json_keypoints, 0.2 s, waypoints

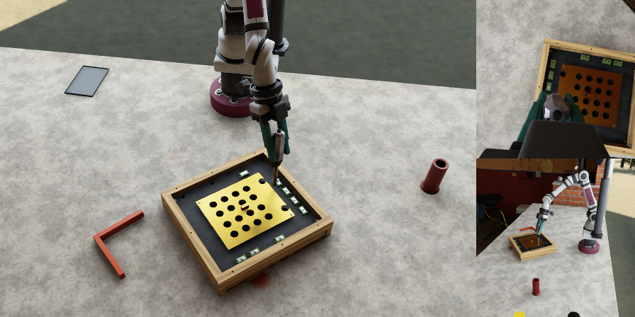R 383 154 182, 24 25 -94, 70 -71 -1, 29. Camera 1135 169 966, -67 -10 -73, -15 99 0
{"arm": {"points": [354.1, 124.1, 294.6, 365.9, 171.2, 182.1, 400.5, 136.2, 181.9]}}

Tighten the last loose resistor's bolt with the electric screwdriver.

{"arm": {"points": [353.1, 125.2, 288.5, 374.9, 161.9, 175.9, 389.1, 147.6, 175.8]}}
